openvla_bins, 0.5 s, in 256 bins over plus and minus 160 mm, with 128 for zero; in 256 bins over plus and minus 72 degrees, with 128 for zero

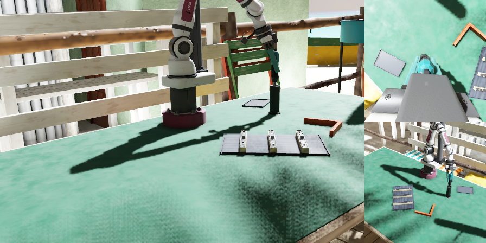R 372 -208 1510, 38 90 22, -7 26 -96, 27. Camera 396, -5 -96 -26

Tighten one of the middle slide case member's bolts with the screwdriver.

124 53 107 128 128 127 1
